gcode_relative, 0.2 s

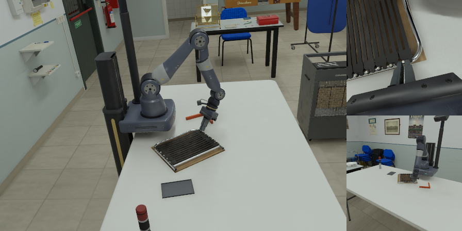R 337 -12 36, -43 -30 -85, -57 82 0, 6. Base. Camera 399 -1564 986, -13 87 -48, 99 9 -10

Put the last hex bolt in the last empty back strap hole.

G91 G1 X-0.4 Y0.7 Z-0.4 A0.0 B0.0 C0.0 S0.0
